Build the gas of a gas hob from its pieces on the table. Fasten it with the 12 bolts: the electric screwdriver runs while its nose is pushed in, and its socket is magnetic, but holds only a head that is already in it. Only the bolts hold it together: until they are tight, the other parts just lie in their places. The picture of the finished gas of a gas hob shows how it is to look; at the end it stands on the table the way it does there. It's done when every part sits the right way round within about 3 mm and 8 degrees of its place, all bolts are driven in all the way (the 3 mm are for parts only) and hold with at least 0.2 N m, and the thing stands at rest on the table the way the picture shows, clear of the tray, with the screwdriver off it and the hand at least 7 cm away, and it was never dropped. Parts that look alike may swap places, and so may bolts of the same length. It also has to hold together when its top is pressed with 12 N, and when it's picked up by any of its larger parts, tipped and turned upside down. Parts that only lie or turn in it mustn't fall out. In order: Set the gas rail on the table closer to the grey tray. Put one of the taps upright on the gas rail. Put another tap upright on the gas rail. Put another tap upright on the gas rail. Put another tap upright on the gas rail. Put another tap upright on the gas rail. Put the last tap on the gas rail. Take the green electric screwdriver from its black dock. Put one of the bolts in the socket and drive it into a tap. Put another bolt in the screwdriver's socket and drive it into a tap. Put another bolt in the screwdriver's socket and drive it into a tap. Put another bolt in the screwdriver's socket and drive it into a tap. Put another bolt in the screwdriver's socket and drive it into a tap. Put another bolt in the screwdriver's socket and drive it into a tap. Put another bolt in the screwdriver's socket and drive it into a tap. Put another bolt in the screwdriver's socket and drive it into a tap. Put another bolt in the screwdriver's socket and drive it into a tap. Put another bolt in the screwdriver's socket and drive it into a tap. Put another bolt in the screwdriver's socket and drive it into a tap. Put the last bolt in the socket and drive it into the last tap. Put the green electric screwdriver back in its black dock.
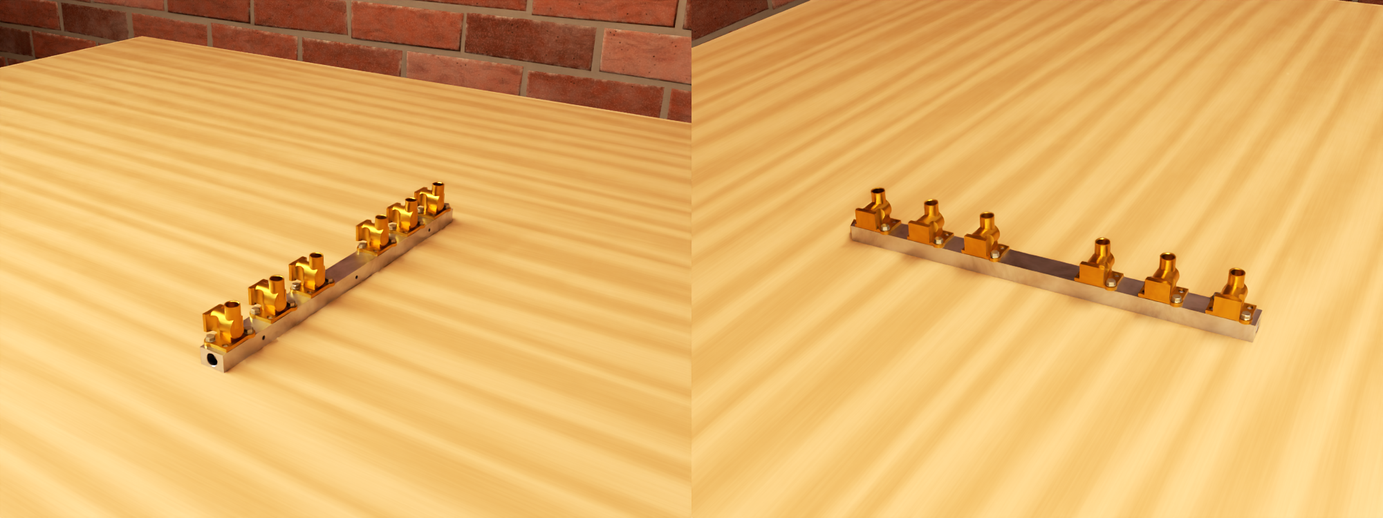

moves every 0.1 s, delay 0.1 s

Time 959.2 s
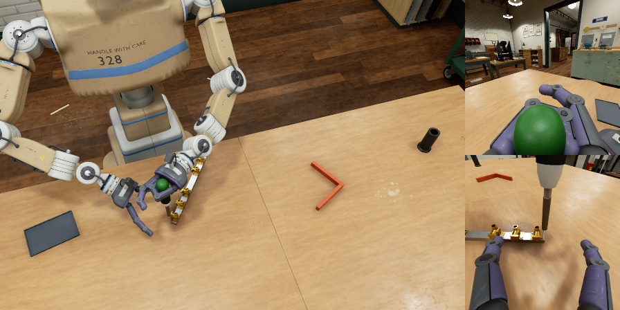C554 R441769394584547472468500405126t500425646i500574646e331722430 L440729374445500416416499555000t500502639i500517561e495725488

Li496471460
Li496471460
Li496471460
Li496471460
Li496471460
Li496471460
Li496471460
Li496471460
Li496471460
Li496471460
Li496471460
Li496471460
Li496471460
Li496471460
Li496471460
Li496471460
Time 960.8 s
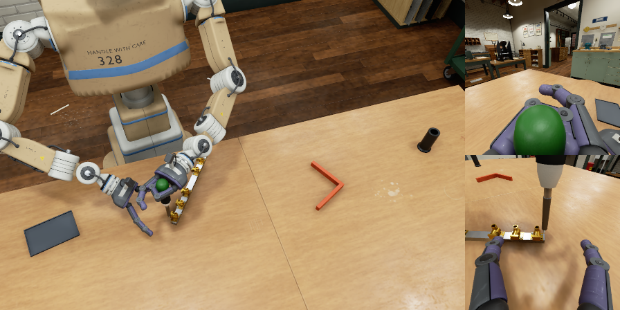C554 R441769394584547472468500405126t500425646i500574646e331722430 L440729374445500416416499555000t500502639i500517561e495725488

Li496471460
Li496471460
Li496471460
Li496471460
L501499502i496471460
L502501502i496471460
L503505502i496471460
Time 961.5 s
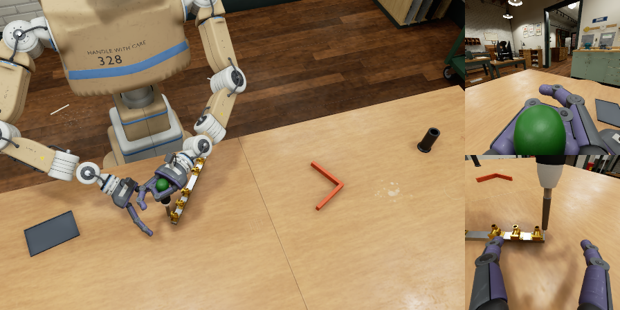C554 R441769394584547472468500405126t500425646i500574646e331722430 L440729374445500416416499555000t500502639i500517561e495725488

L503507502i496471460
L502508503i496471460
L501507503i496471460
L500506503i496471460
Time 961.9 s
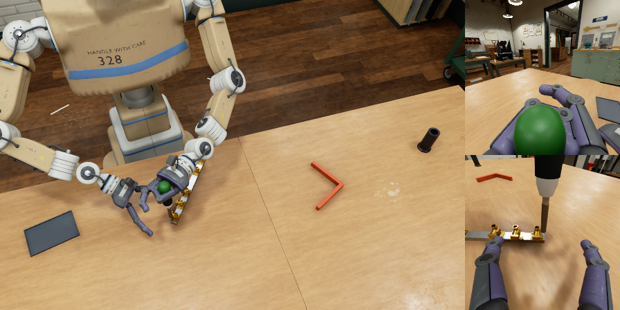C554 R441769394584547472468500405126t500425646i500574646e331722430 L441732375445500416416499555000t500502639i500517561e494726489

L500503503i496471460
Li496471460
Li496471460
Li496471460
